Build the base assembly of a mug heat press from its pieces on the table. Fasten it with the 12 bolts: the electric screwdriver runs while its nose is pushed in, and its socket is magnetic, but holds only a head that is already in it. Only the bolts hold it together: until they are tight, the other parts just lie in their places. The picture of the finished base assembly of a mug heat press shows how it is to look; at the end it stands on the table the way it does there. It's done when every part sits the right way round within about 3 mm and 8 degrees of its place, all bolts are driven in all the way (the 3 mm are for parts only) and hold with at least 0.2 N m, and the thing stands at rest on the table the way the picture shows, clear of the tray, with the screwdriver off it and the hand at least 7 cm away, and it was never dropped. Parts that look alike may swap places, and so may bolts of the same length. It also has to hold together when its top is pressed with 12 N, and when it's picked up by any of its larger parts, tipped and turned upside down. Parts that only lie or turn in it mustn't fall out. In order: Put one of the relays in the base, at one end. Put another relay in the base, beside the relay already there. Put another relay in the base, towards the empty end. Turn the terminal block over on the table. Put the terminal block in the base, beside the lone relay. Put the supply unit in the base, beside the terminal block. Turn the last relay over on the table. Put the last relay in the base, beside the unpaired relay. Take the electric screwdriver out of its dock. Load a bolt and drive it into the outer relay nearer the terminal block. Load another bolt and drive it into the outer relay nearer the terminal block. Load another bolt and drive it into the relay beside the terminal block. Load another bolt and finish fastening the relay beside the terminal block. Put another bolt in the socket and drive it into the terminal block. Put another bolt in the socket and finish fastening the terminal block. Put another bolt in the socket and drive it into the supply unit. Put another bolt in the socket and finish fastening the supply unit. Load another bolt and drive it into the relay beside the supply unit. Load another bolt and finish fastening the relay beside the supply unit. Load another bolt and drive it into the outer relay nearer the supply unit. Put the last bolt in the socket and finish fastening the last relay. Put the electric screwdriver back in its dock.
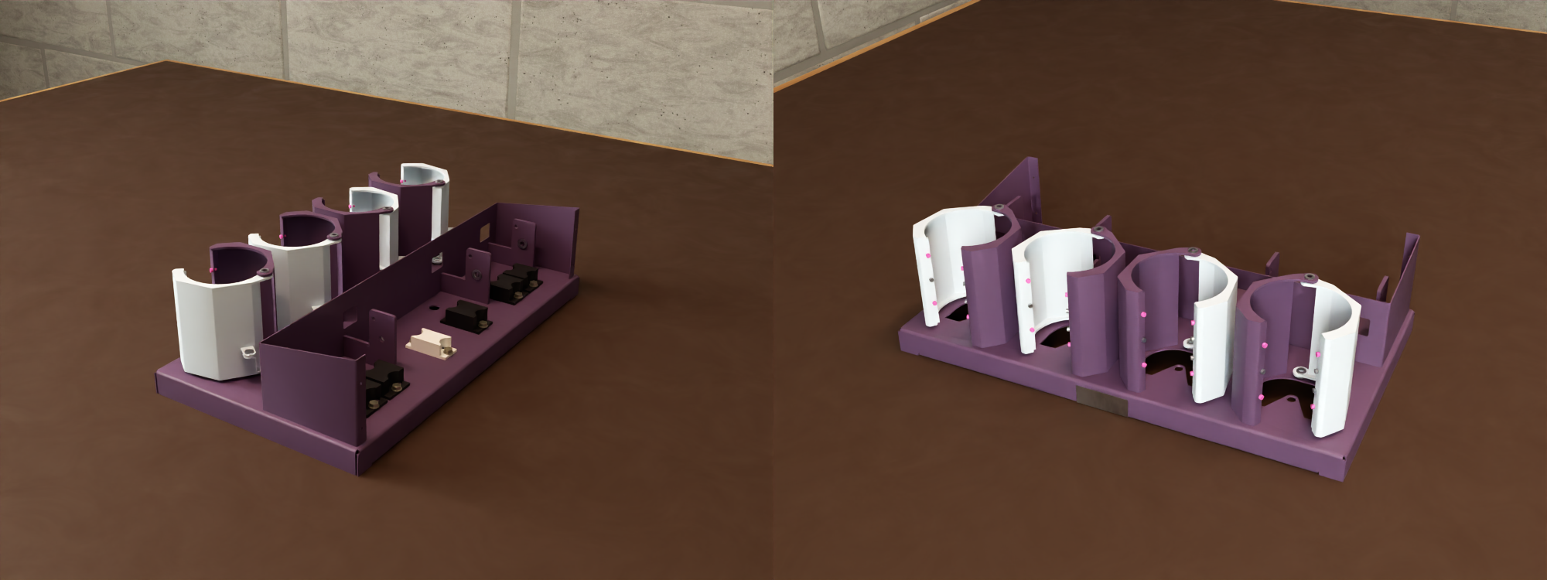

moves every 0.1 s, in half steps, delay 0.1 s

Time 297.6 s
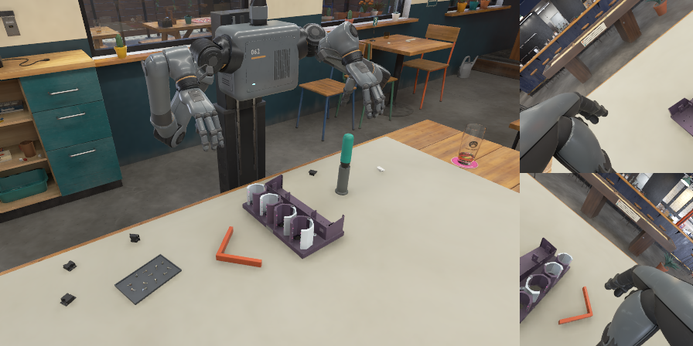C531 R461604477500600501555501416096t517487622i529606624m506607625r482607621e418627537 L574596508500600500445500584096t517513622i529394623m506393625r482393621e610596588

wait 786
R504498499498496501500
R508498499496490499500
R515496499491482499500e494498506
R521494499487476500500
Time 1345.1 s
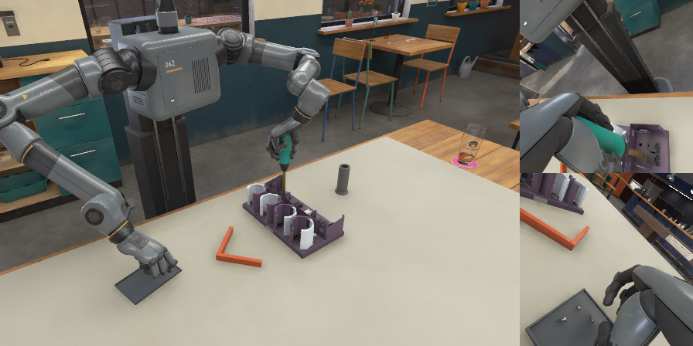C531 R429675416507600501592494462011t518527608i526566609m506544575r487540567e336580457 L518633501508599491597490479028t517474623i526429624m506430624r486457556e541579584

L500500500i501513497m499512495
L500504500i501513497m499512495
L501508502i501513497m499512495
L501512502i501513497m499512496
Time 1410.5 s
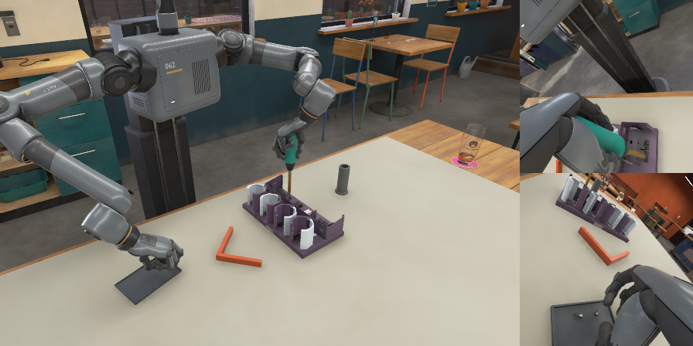C531 R432677423505600504599494513011t517527607i526565609m506544575r487541566e344575447 L523635505509599491598490480028t517474623i526430625m506430624r486457556e541579588

R497512503 L501506502i501512497m499512496e499496498
R493506498 L501504502i501512497m499512496
R490504497 L500502500499500498500i501513497m499512496
R490502497 Li501513497m499512496
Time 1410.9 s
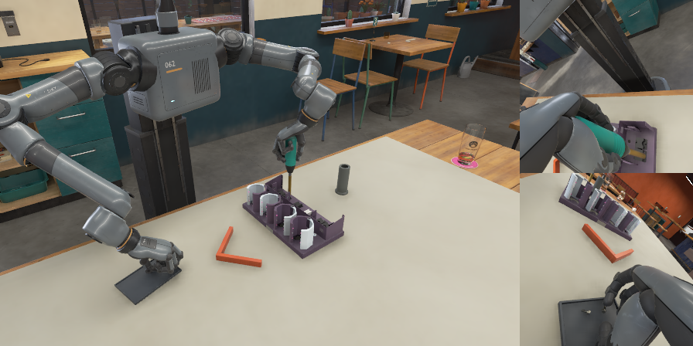C531 R431680423505600504599494513011t517527607i526565609m506544575r487541566e343577447 L523637505509599491597490480028t517474623i526430625m506430624r486457556e541579588

R490500495 L500500500i501512497m499512496
R488500496 L501500502i501512497m499512496
R488500496 L499500504i501512497m499512496
R490500497 L496500501i501513497m499512496
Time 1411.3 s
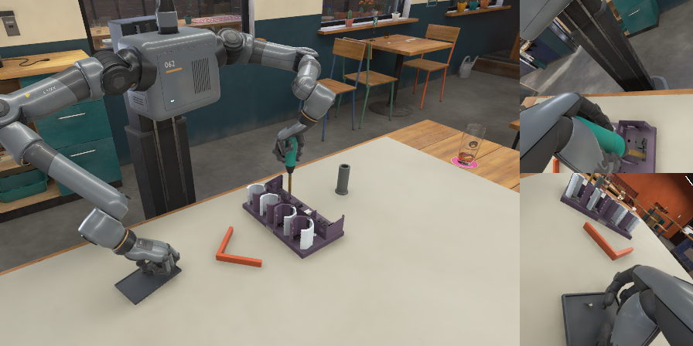C531 R429680423505600504599494513011t517527607i526565609m506544575r487541566e343577448 L523637505509599491597489480028t517474623i526430625m506430624r486457556e541579588

R490498497 L497500497i501512497m499512496
R490494497 L501502496i501512497m499512496
R492488496 L504498499i501512497m499512496
R499480496 L501496504i501513497m499512496
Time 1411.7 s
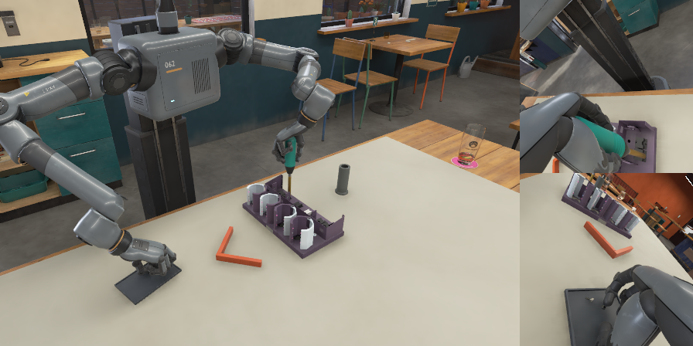C531 R426680422505600504599494513011t517527607i526565609m506544575r487541566e342576449 L523638505509599491597489480028t517474623i526429625m506430624r486457556e541580588

R502474495 L498496505i501513497m499513496
R504476494e504482492 L496498501i501513497m499513496
R504484494 L497498497i501513497m499512495e502500495
R503492497502500499500 L503498497i501513497m499512495
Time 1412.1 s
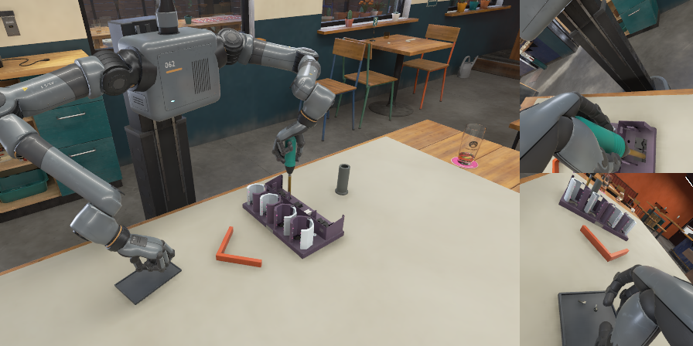C531 R427675421505600503599494513011t517527607i526565609m506544575r487541566e342572448 L523638505509599491597489480028t517474623i526430625m506430624r486457556e541580588

Li501513497m499512495
L499498503i501513497m499512496
L497498503i501513497m499512496
L499502503i501513497m499512496
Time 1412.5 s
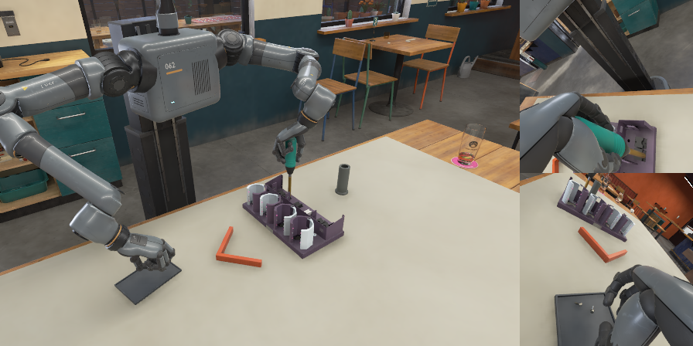C531 R427674420506600504599494513011t517527607i526565609m506544575r487541566e342572448 L523638505509599491597489480028t517474623i526430625m506430624r486457556e541580588

L500502500i501513497m499512496
Li501513497m499512496
Li501513497m499512496
Li501513497m499512496
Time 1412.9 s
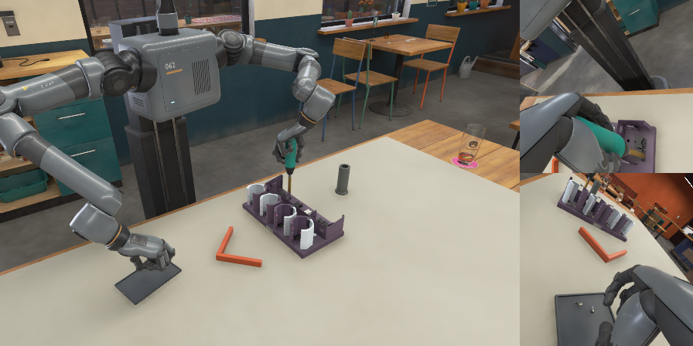C531 R427674420506600504599494513011t517527607i526565609m506544575r487541566e342572448 L523638505509599491597489480028t517474623i526429625m506430624r486457556e541580588

Li501513497m499512496
Li501513497m499512496
Li501513497m499512496
Li501513497m499512496
Li501513497m499512496
Li501513497m499512496
Li501513497m499512496
Li501513497m499512496
Li501513497m499512496
Li501513497m499512496
Li501513497m499512496
Li501513497m499512496
Li501513497m499512496
Li501513497m499512496
Li501513497m499512496
Li501513497m499512496
Li501513497m499512496
Li501513497m499512496
Li501513497m499512496
Li501513497m499512496
Li501513497m499512496
Li501513497m499512496
Li501513497m499512496
Li501513497m499512496
Li501513497m499512496
Li501513497m499512496
Li501513497m499512496
Li501513497m499512496
Lt502474491i501513497m499512496
Li501513497m499512496
Li501513497m499512496
Li501513497m499513495
Li501513497m499513495
Li501513497m499513496
Li501513497m499512496
Li501513497m499512496
Li501513497m499513495
Lt503474491i501513497m499513495
Li501513497m499513495
Li501513497m499512496
Li501513497m499512496
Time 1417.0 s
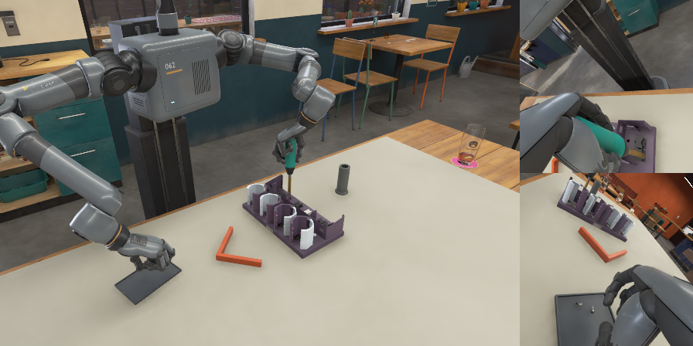C531 R427674420506600504599494513011t517527607i526565609m506544575r487541566e342572448 L523638505509599491597489480028t517474623i526430625m506430624r486457556e541580588

Li501513497m499512496
Li501513497m499513496
Li501513497m499513495
Li501513497m499513495
R500494500500496500500t501505500i500495500 Li501513497m499513495
R500482500503490501500 Li501513497m499512496
R500464500505478502500 Li501513497m499512496
R500444500505466502500t500500501i500501500e507482491 Li501513497m499512496
R503426501508456504500t500499499i500498499m500500499r500500499 Li501513497m499512495
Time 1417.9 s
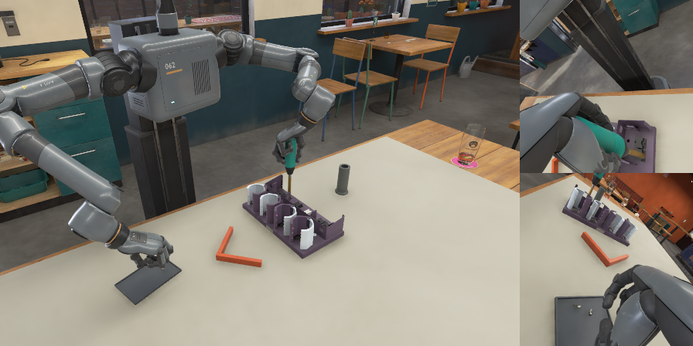C531 R427670420504600506598494521004t518532607i525561609m506544575r487541566e342571448 L523638505509599491597489480028t517474623i526430625m506430624r486457556e541580588

R507412502510448505500t500500499m500500497r500500497 Li501513497m499513495
R513420506511442507500i500497499 Li501513497m499513495
R519442512510440509500t500502500i500498500m500500497r500500497 Li501513497m499512496
R522482516510440511500m500500497r500500497 Li501513497m499512496
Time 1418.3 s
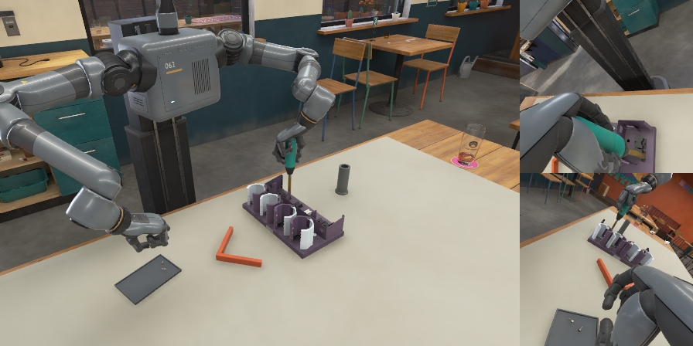C531 R428653421497599512583495555003t518531607i525559608m506544572r487541564e346569444 L523638505509599491597489480028t517474623i526430625m506430624r486457556e541580588

R523520517508440512500t500501501i500502501m500500503r500500503 Li501513497m499512496
R522556516506442511500 Li501513497m499512496
R517582511504442511500 L500498500i501513497m499512496
R509588507504446511500 Li501513497m499513495
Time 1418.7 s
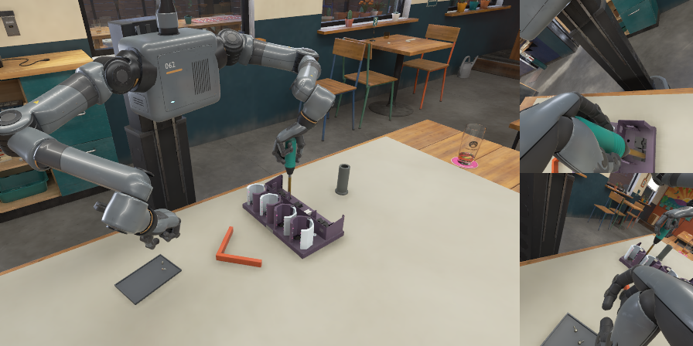C531 R432656425484598514552496586002t518533608i525559608m506543573r487540565e358585437 L523638505509599491597489480028t517474623i526430625m506430624r486457556e541580588

R506580504501452510500 Li501513497m499513495
R503560503498464507500 Li501513497m499513496
R501540502498476505500 Li501513497m499512496
R498522501499486503500 Li501513497m499512496
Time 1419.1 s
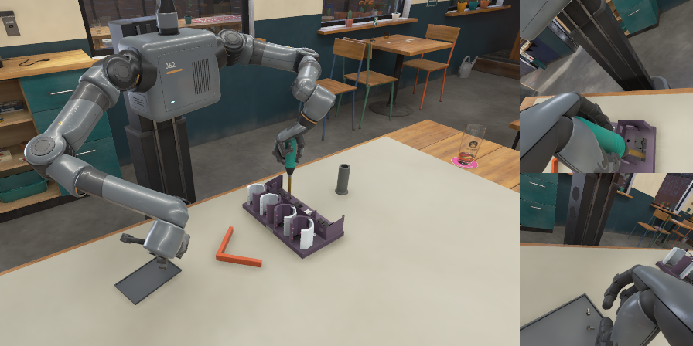C531 R434673426472596508519497598003t518533608i525560609m506544575r487541566e374598436 L523638505509599491597489480028t517474623i526430625m506430624r486457556e541580588

Li501513497m499513495
Li501513497m499513495
R500500500 Li501513497m499513495
Li501513497m499512496
Li501513497m499512496
Li501513497m499512496
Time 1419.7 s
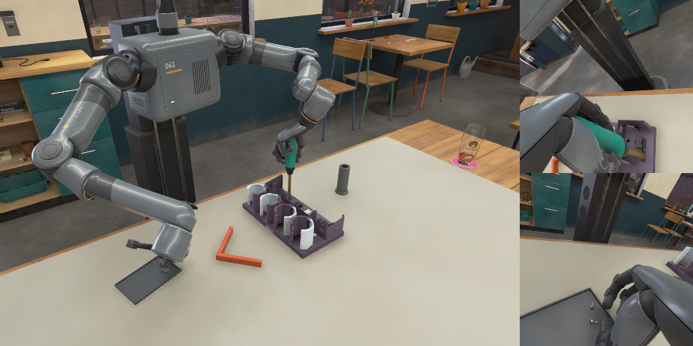C531 R433676426471595506513498599003t518533608i525560609m506544575r487541566e376600436 L523638505509599491597489480028t517474623i526430625m506430624r486457556e541580588

Li501513497m499513496
Li501513497m499513495
R496504499 Li501513497m499513495
R491510499 Li501513497m499513495
R489518500 Li501513497m499512496
R489522500 Li501513497m499512496
R494520500 Li501513497m499512496
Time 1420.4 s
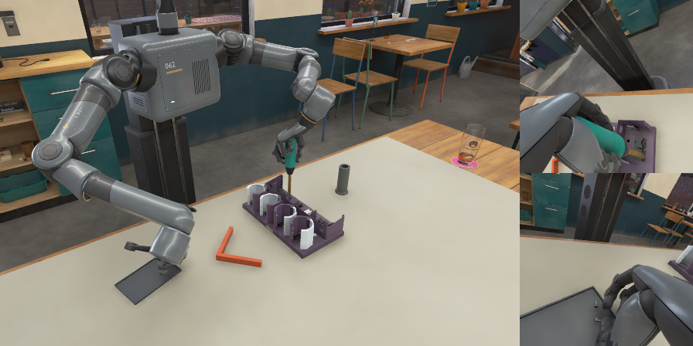C531 R432678425471595506513498599003t518533608i525560609m506544575r487541566e376600436 L523638505509599491597489480028t517474623i526430625m506430624r486457556e541580588

R498514501 Li501513497m499512495
R500508500 Li501513497m499513495
R500506500 Li501513497m499513495
Li501513497m499512496
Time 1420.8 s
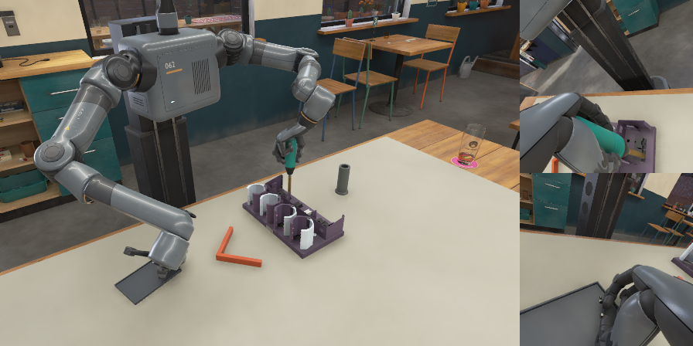C531 R431681425471595506513498599002t518533607i525560609m506544575r487541566e376601437 L523638505509599491597489480028t517474623i526430625m506430624r486457556e541580588

Rt499499501 Li501513497m499512496
Rt499501501i500498500 Li501513497m499512496
Rt499504501i500495500 Li501513497m499512496
Li501513497m499512496
R499506503i500495500 Li501513497m499513496
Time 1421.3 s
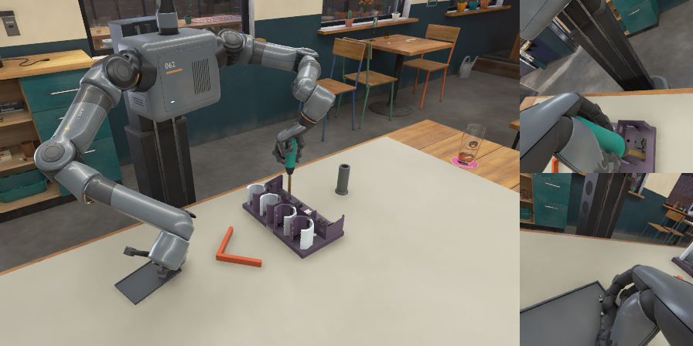C531 R431681425471596506513498599000t518535607i525557609m506544575r487541566e376601437 L523638505509599491597489480028t517474623i526430625m506430624r486457556e541580588

Rt499502501i500495500 Li501513497m499513495
Rt499502501i500495500 Li501513497m499513495
Li501513497m499513495
Rt499498501i500499500 Li501513497m499512496
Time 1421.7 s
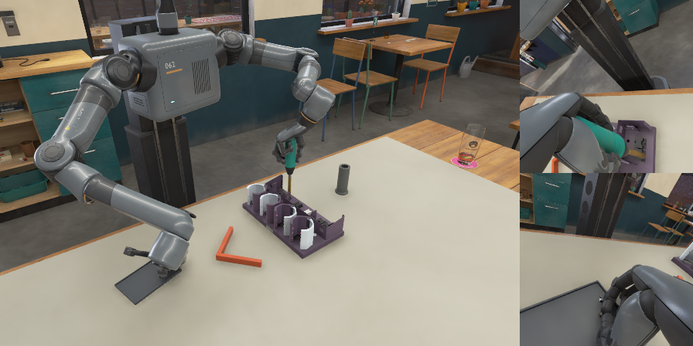C531 R431681425471596506513498599000t518538607i524551609m506544575r487541566e376601437 L523638505509599491597489480028t517474623i526430625m506430624r486457556e541580588

Rt499500500i500498499m500500499r500500499 Li501513497m499512496
Ri500498498m500500497r500500497 Li501513497m499512496
Rt500502500 Li501513497m499512495
Ri500498499m500500497r500500497 Li501513497m499513495
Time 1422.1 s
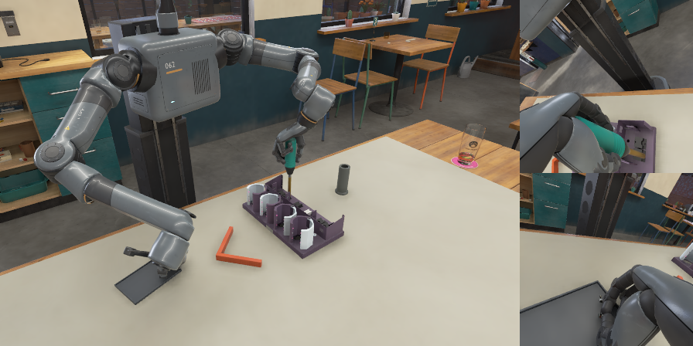C531 R431682425471596506513498599000t518538606i524551608m506544572r487541564e376601437 L523638505509599491597489480028t517474623i526430625m506430624r486457556e541580588

Rm500500497r500500497 Li501513497m499513496
Rm500500497 Li501513497m499512496
Rm500500497r500501498 Li501513497m499512496
Li501513497m499513495
